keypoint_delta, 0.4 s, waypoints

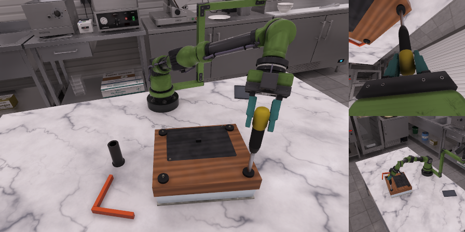R 185 309 383, -23 80 -55, 92 -1 -40, 39. Camera 592, -3 58 81, 100 5 0

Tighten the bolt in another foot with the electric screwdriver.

R500505498509500497491500505
